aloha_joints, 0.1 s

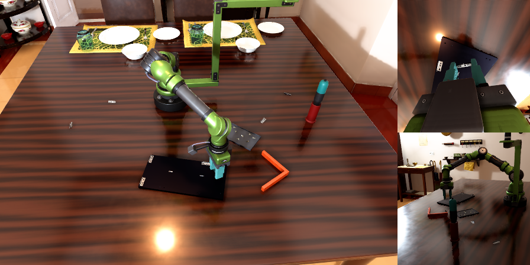R joints 12 57 53 78 -69 80 -85, 490 158 52, 0 0 -100, 96 30 0, 35. Camera 1111 41 865, -71 6 -70, 9 100 0
[0.216, 0.993, 0.919, 1.363, -1.203, 1.392, -1.476, 0.37]

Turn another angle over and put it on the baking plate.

[0.116, 1.061, 0.838, 1.131, -1.184, 1.480, -1.334, 0.23]
